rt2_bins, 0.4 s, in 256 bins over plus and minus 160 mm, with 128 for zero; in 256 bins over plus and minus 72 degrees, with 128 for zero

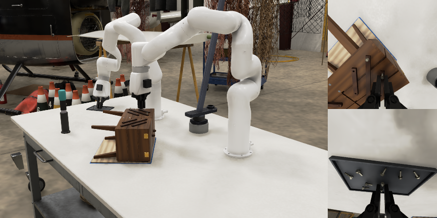R 220 -692 32, 35 25 -90, -65 76 -4, 8. L 308 -55 189, 0 0 -100, -98 -17 0, 6. Camera 1191 1366 635, -56 -78 -27, -81 58 -2

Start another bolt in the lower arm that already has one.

0 128 128 128 128 128 128 255 128 128 128 128 128 128 255
